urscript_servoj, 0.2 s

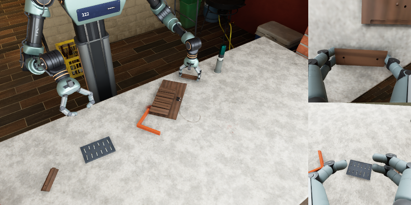R joints 3 27 124 27 -77 96, 550 -284 264, 69 13 -71, 18 -98 0, 47, tips 0 -33 130, 12 32 131, -12 32 131. L joints -11 38 94 37 -82 42, 364 439 16, 1 1 -100, -77 -63 -1, 98, tips 0 60 145, 12 -55 147, -12 -55 147. Torso joints 780. Base. Camera 1256 -387 964, -60 38 -70, 53 85 0
servoj([0.0441, 0.4667, 2.1564, 0.4765, -1.3490, 1.6686]) # right
rq_move(160) # right
set_thumb([0.000, -0.033, 0.130]) # right
set_index([0.012, 0.032, 0.131]) # right
set_middle([-0.012, 0.032, 0.131]) # right
servoj([-0.1904, 0.6585, 1.6458, 0.6428, -1.4313, 0.7312]) # left
rq_move(57) # left
set_thumb([0.000, 0.060, 0.145]) # left
set_index([0.012, -0.055, 0.147]) # left
set_middle([-0.012, -0.055, 0.147]) # left
set_torso([0.780])
set_base([0.000, 0.000, 0.0000])

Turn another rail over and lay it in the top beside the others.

set_index([0.012, 0.032, 0.130]) # right
set_middle([-0.012, 0.032, 0.130]) # right
servoj([-0.1919, 0.6611, 1.6488, 0.6467, -1.4342, 0.7329]) # left
rq_move(88) # left
set_thumb([0.000, 0.055, 0.146]) # left
set_index([0.012, -0.051, 0.147]) # left
set_middle([-0.012, -0.052, 0.147]) # left
set_base([0.000, 0.000, -0.0001])
